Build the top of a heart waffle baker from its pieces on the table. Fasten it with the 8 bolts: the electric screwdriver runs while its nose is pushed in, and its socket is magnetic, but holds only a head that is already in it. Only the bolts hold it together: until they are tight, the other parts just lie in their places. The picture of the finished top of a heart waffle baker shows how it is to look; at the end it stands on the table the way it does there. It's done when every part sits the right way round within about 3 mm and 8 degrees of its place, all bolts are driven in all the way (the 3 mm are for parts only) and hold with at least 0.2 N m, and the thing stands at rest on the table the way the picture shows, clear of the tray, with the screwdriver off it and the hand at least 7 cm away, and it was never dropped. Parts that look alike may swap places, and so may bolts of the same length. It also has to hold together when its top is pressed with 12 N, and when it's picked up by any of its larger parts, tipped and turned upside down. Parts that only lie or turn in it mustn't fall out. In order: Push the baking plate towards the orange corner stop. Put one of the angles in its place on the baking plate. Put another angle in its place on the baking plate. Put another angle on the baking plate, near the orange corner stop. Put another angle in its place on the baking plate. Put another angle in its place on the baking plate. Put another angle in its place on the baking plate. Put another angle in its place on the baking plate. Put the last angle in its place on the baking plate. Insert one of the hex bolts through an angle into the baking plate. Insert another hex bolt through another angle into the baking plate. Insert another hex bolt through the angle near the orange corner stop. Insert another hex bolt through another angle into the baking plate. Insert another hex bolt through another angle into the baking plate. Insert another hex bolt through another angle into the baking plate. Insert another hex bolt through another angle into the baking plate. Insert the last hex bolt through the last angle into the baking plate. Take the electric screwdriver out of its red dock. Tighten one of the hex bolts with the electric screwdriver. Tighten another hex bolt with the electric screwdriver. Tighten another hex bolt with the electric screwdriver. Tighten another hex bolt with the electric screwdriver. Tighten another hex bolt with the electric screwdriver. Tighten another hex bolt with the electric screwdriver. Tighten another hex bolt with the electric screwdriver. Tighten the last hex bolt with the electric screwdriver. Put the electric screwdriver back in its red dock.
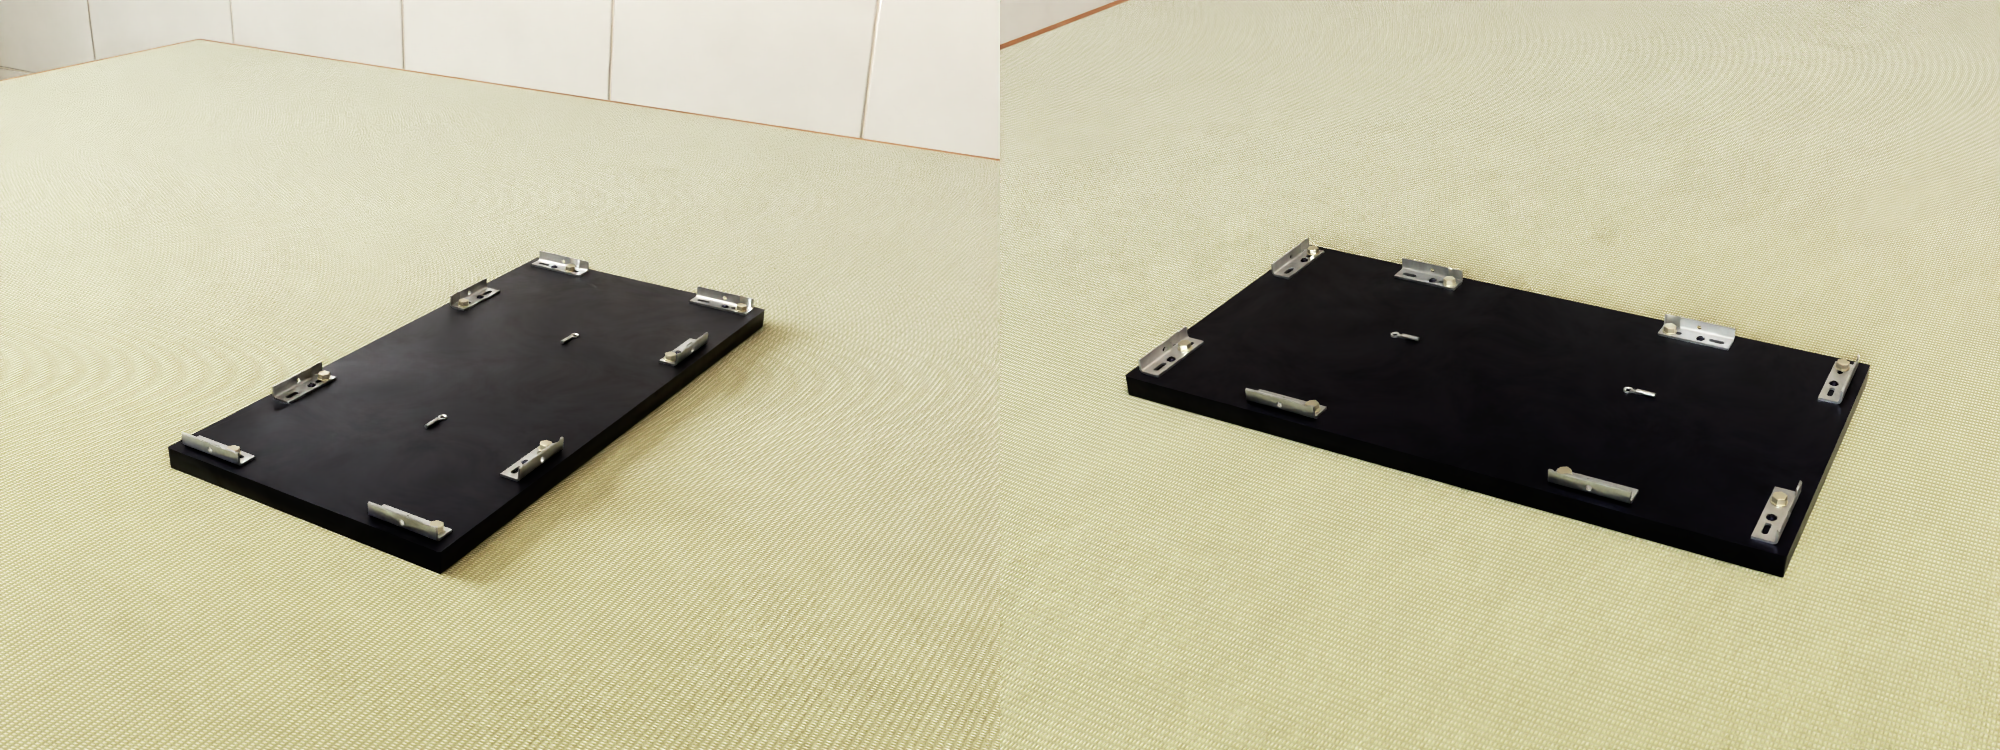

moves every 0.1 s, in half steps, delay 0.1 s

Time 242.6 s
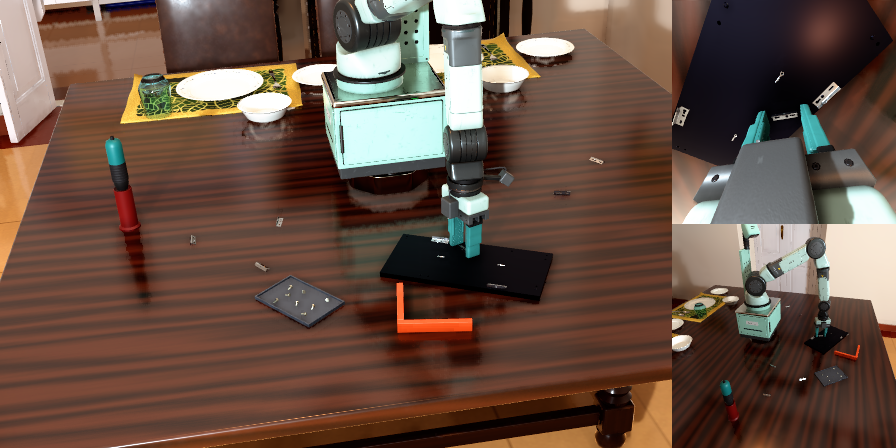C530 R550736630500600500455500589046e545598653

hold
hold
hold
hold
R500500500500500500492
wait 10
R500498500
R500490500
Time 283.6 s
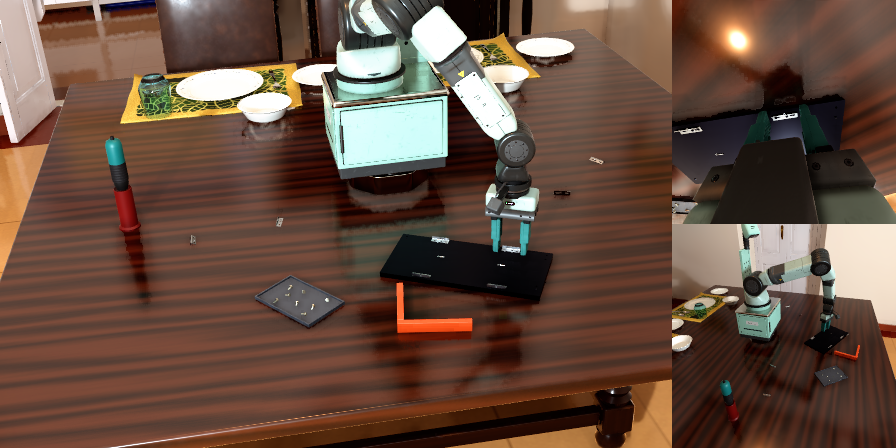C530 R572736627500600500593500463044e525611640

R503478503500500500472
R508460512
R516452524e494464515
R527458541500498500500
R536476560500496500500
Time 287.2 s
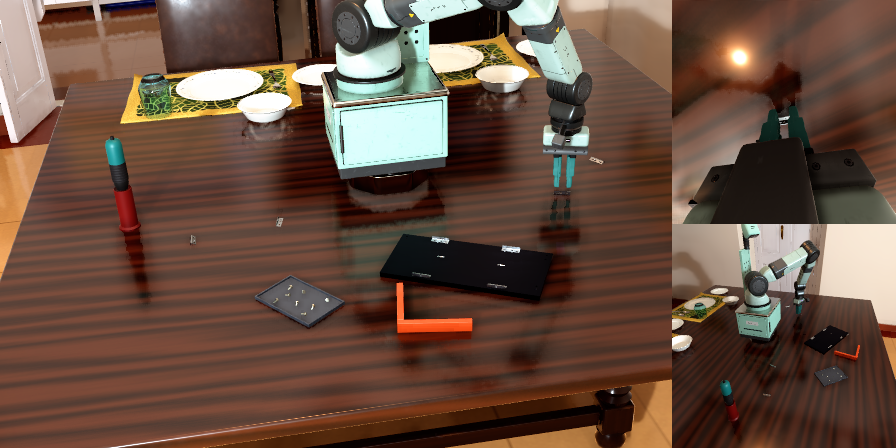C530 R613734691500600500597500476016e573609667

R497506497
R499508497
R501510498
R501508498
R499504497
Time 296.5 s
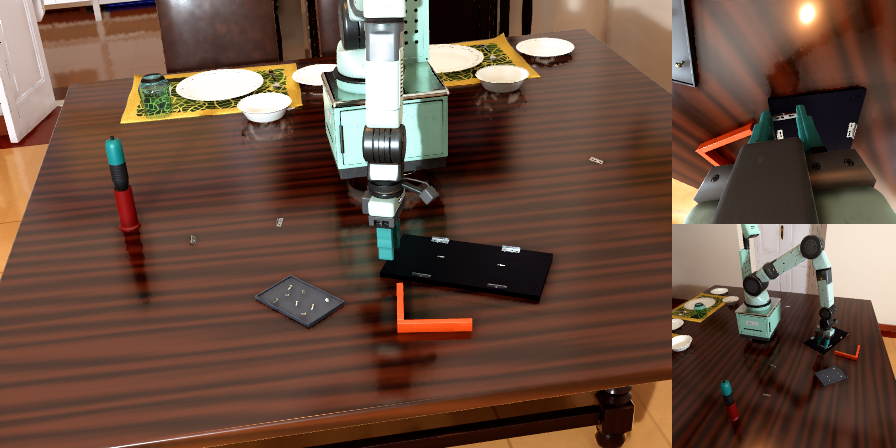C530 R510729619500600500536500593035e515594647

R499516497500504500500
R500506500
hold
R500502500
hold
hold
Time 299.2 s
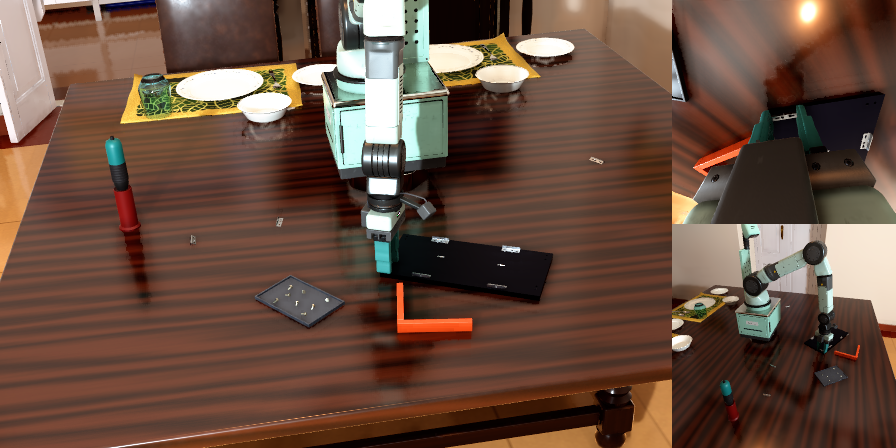C530 R510736619499600499537501593035e514599644

hold
R500502500
hold
R499502502
hold
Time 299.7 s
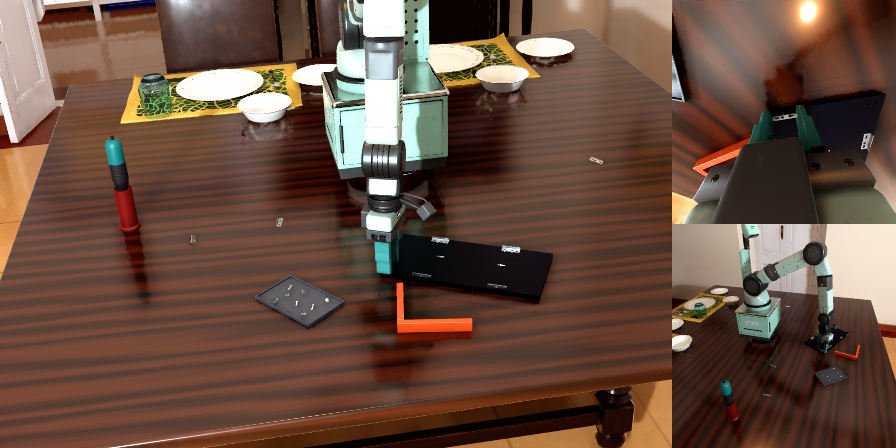C530 R510736619500600499537502593035e514599644

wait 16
R497502501500500500514
R497502501500500500509
hold
hold
hold
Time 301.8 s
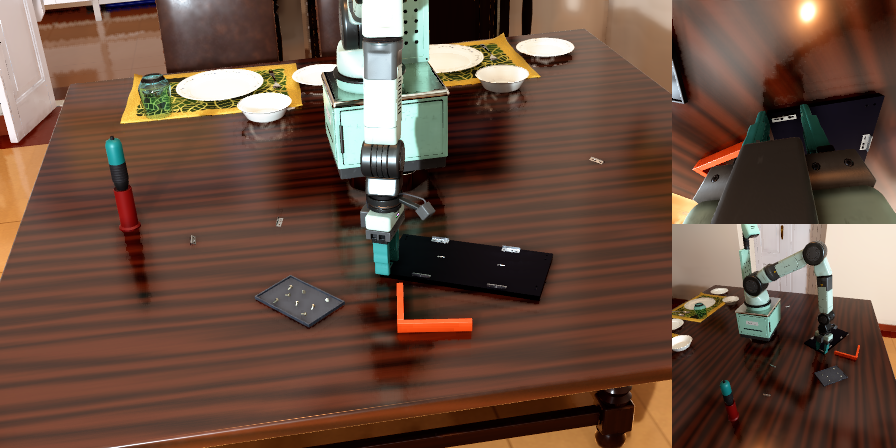C530 R510736620500600499537501593044e514599644

R501500498
hold
hold
hold
hold
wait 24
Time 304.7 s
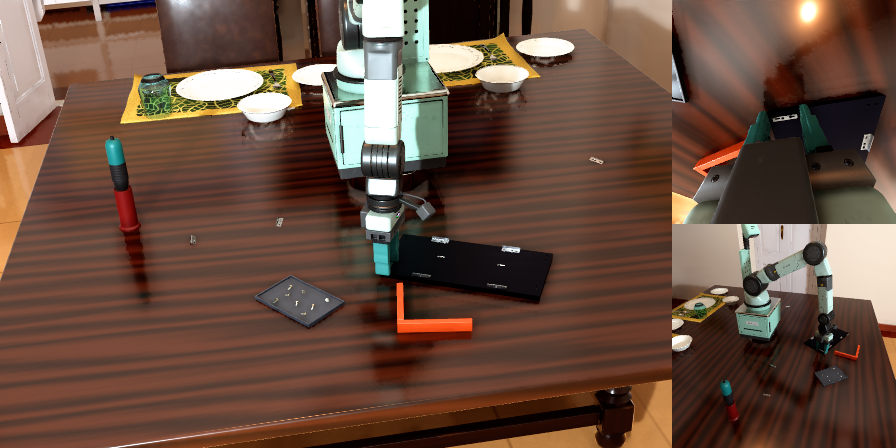C530 R510736619500600499537501593044e514599644

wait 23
R500494500
R499486502500500500505
R494466504
R484448508500498500500e485454526
R465448516500494500497
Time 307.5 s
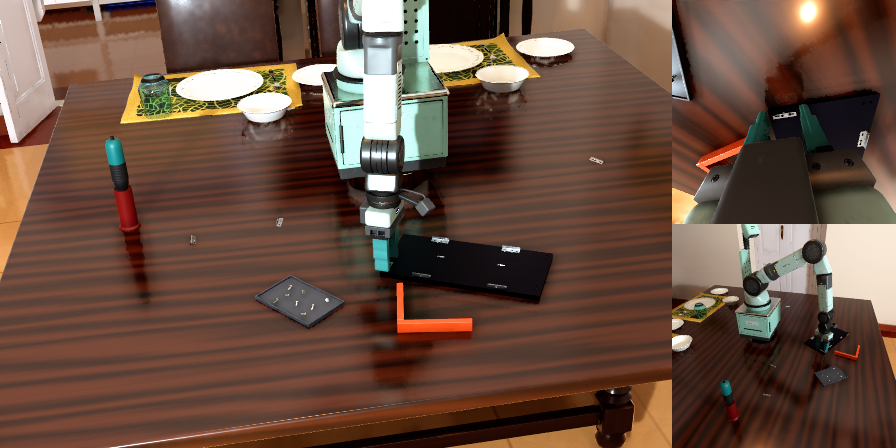C530 R509731620500600498537502593049e513593648

R446460526502492501500
R426476535502488501500
R415488539501486503500
R408496541501486503500
R404500541501484503500
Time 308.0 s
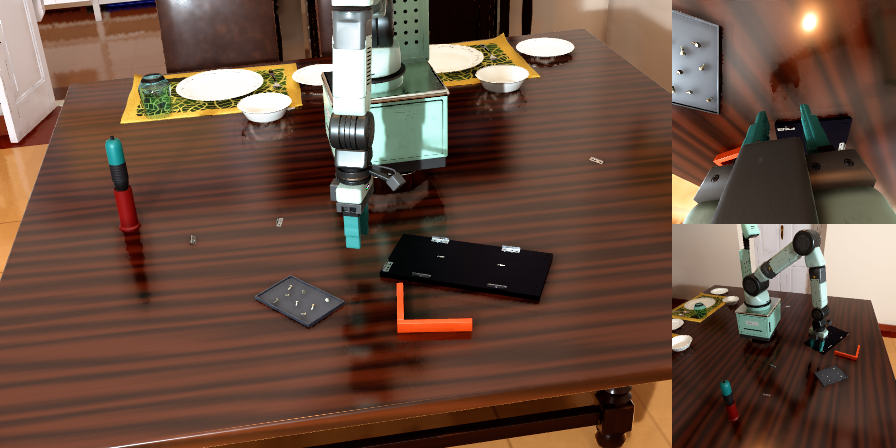C530 R491723628498600499528501596046e498586653

R401500542502484501500
R402500540502486501500
R401500542501486503500
R400500544501484503500
R402500545499484502500
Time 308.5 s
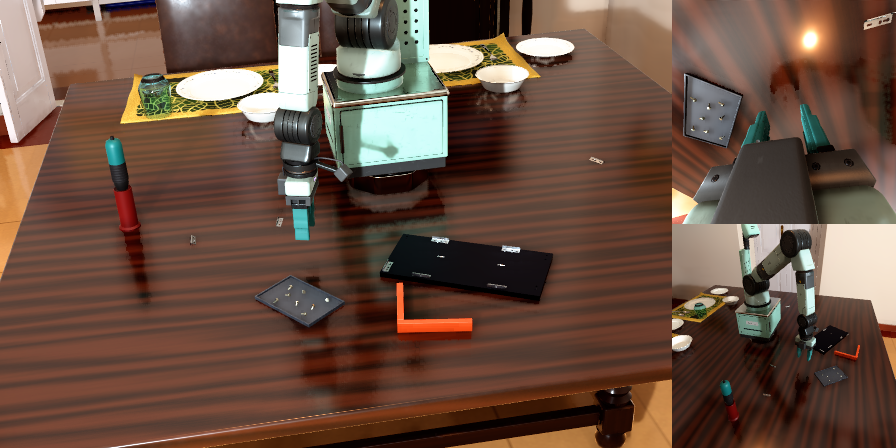C530 R465723639497600500514501599046e477586660

R400502546499486502500
R404502545501486503500
R402500545501486503500
R402498545501484503500
R402500540501484503500e434512557
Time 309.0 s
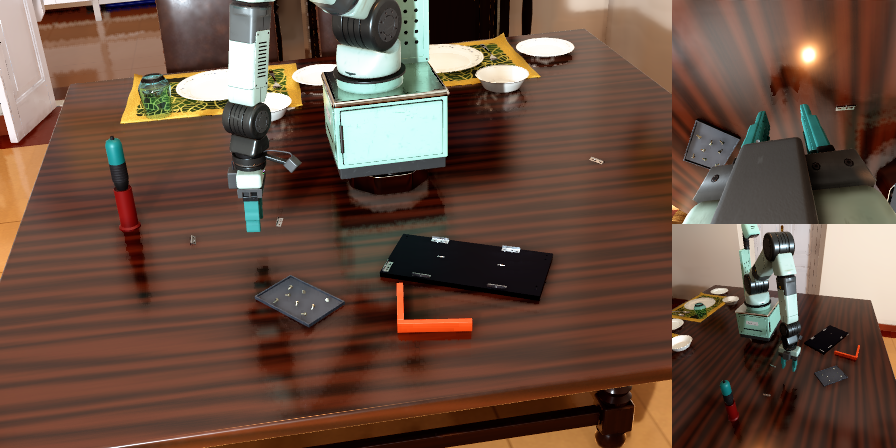C530 R439723651496600499500501600046e458588673

R405510537501486503500
R407522538499486502500
R422534533499488502500
R433542527499490502500
R455540516500492500500
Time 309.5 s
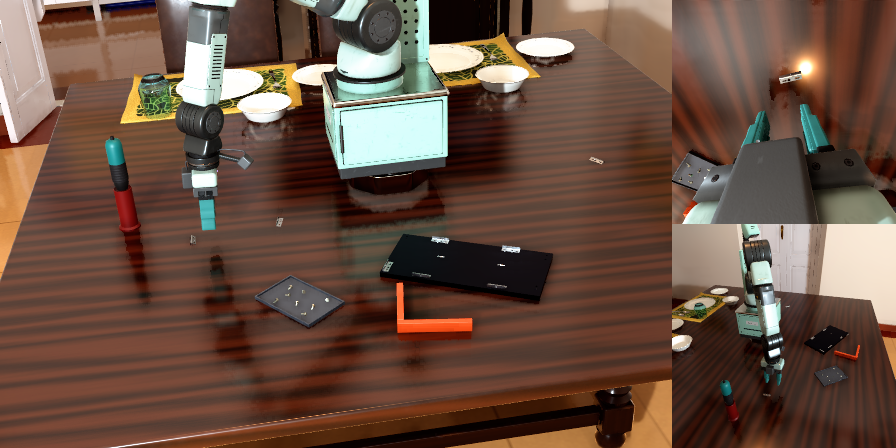C530 R415728660494600499487500599046e442596684

R473534513
R490522504
R497512501501500503500
R500506500
hold
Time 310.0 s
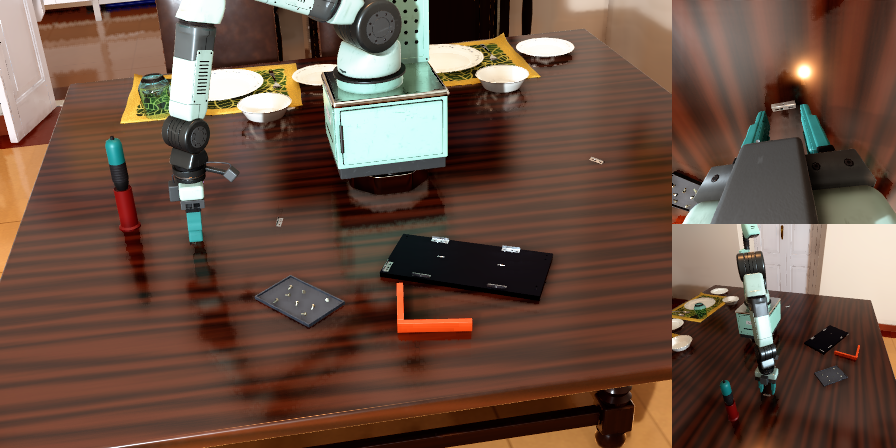C530 R410735662494600499484500599046e438601684

R500500500
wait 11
R497502501
R497506501
R500510500
R500512500
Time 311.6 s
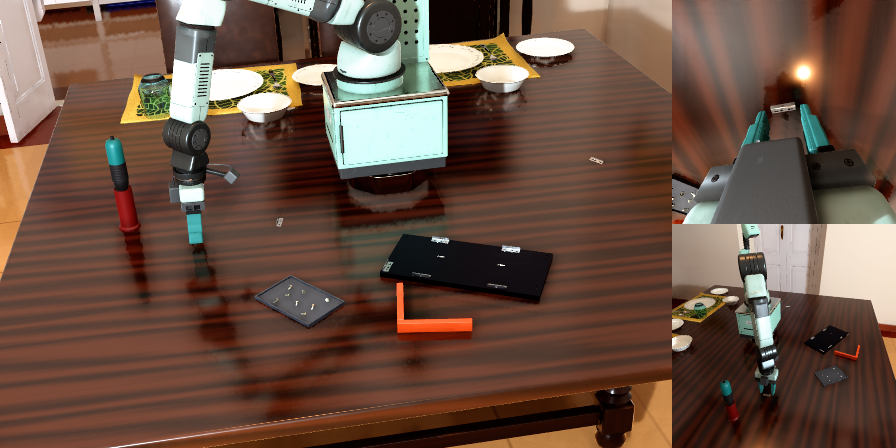C530 R410736663494600499484500599046e438603684

R500512500
R500508500
R500504500
R500502500
R500502500498500499481
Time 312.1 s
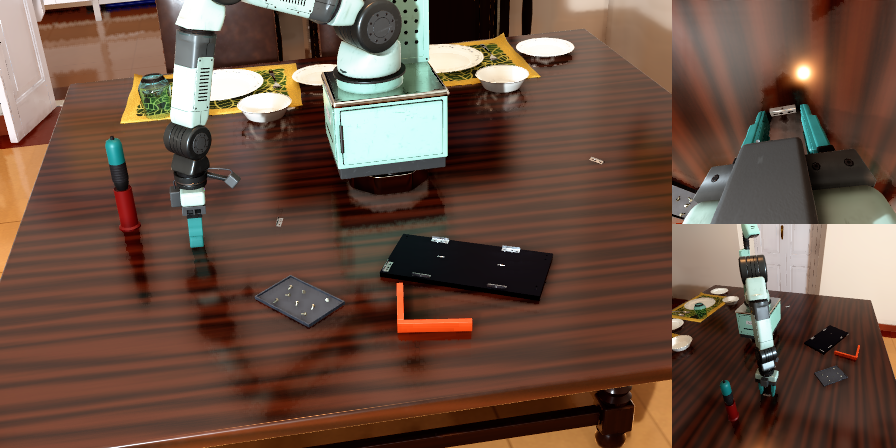C530 R410738663494600499484500599046e438604683

R500500500
R500500500500500500500
hold
hold
hold
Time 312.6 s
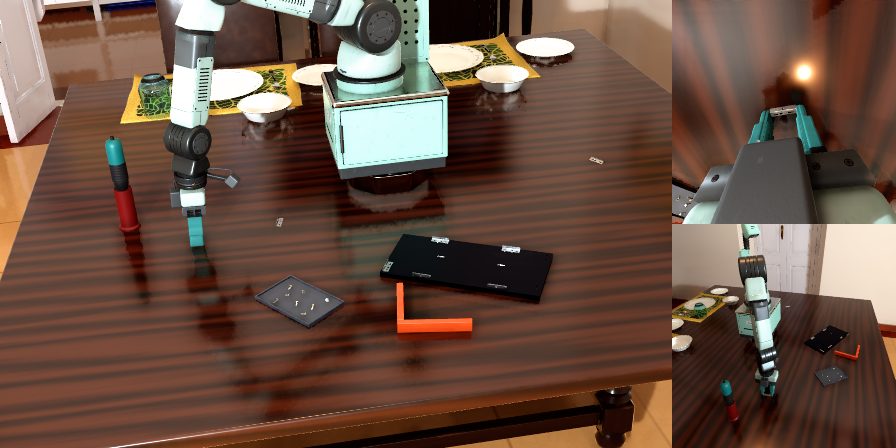C530 R410738663494600499484500599035e437604683

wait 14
R500494500
R500486500
R505466498
R515446495
R530438489
R549442485
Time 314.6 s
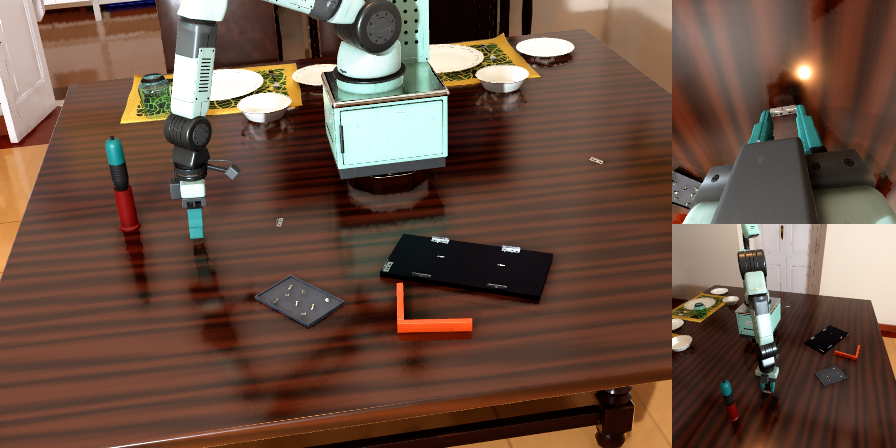C530 R412730662494600499484500599035e442595685

R570462476
R587482471
R600496465500502500500
R604500462500502500500
R604500462
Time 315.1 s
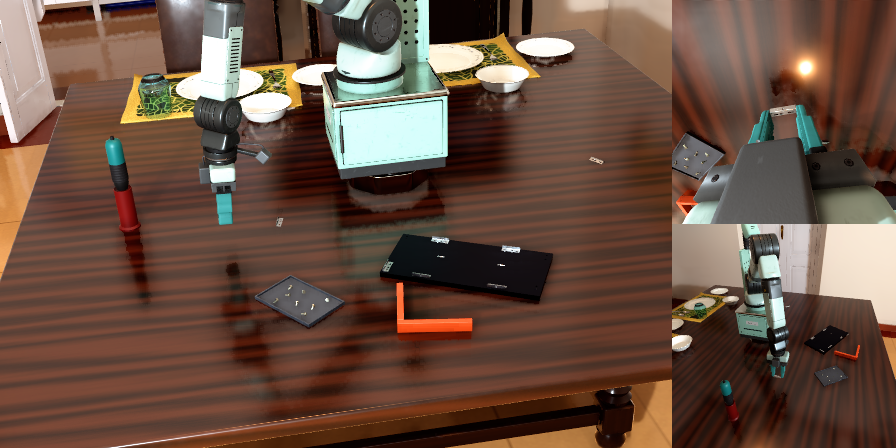C530 R433723655494600499485500599035e458587673

R604500467
R601502468
R602500466501502498500
R602498466
R604498467
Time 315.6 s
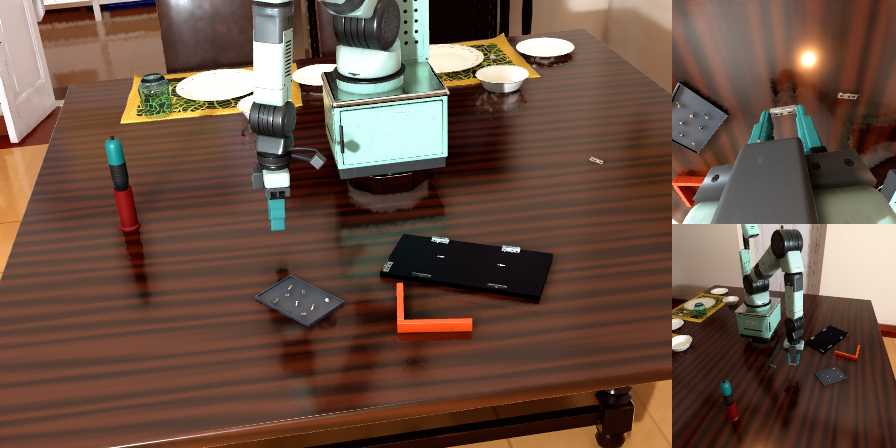C530 R461723645494600499486500599035e479585661

R603500468499500497500
R600500465501500492500
R600498465503502475500
R595496467506502457500
R596498465508502437500
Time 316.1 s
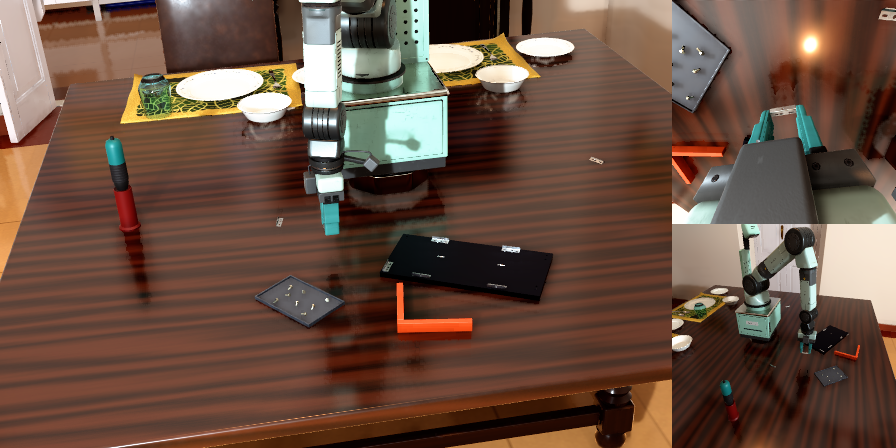C530 R488723637505600501487500599035e484586658

R597500464509500419500
R595506463509502409500
R595512463508502404500
R583518466509502409500
R568520471507502412500
